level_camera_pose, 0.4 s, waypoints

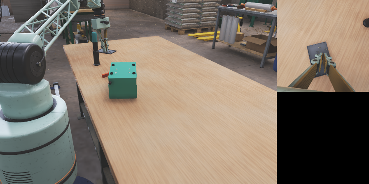R -270 510 1744, 13 98 -14, -75 1 -66, 5. Base. Camera 538, 0 46 89, 100 0 0
R432627686513598486425501434005 B500500500

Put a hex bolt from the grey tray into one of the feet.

R434620683512598485424500435007
